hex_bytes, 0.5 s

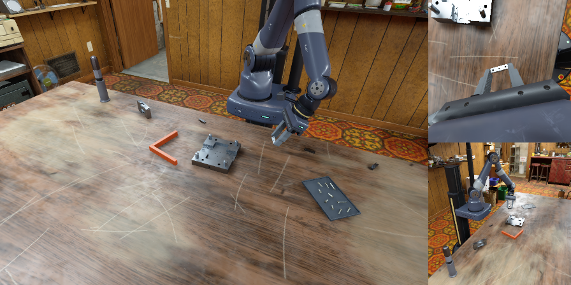R 231 506 706, -45 89 7, 0 -8 100, 37. Base. Camera 1318, 1 60 80, 100 -2 0

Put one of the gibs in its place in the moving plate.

8917607F98163DB67DFFF800800800
